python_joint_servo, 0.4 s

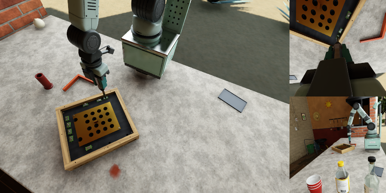R joints 8 28 -1 132 2 20 -9, 348 -84 170, 0 0 -100, -2 -100 0, 29. Camera 604 231 644, -51 -19 -84, -44 89 6
arm.servo_j([0.138, 0.494, -0.018, 2.296, 0.029, 0.355, -0.152])
arm.gripper.move(0.029)

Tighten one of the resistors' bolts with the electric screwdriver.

arm.servo_j([0.138, 0.504, -0.018, 2.300, 0.029, 0.337, -0.151])
arm.gripper.move(0.000)
